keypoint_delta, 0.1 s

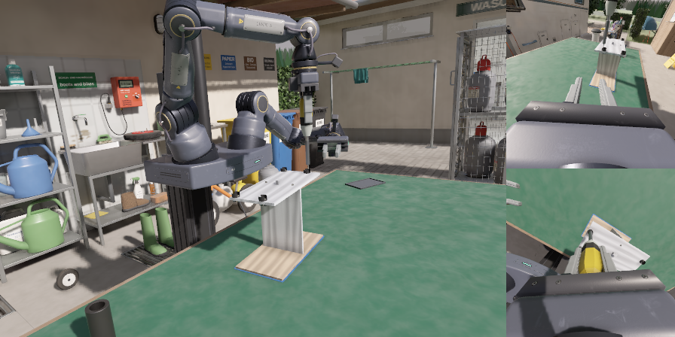R 144 81 929, 0 100 0, 5 0 -100, 33. L 257 229 1135, -29 19 -94, -95 0 30, 32. Base. Camera 436, -2 23 97, 100 7 0

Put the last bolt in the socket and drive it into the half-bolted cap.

R500506499502501468499501533 L500500500
